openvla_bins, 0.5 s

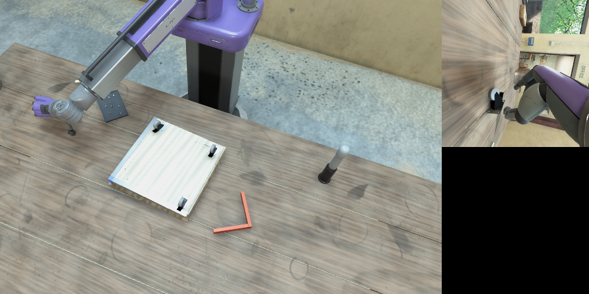R -665 -155 1282, -24 -30 92, -97 9 -22, 25, tips 15 17 122, 15 78 123, 6 36 87, -9 32 78, -18 33 70. Base. Camera 1107, 5 -53 -85

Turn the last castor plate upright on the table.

121 142 153 126 128 128 68 128 128 128 128 128 128 128 128 128 128 128 128 128 128 128 128 128 128
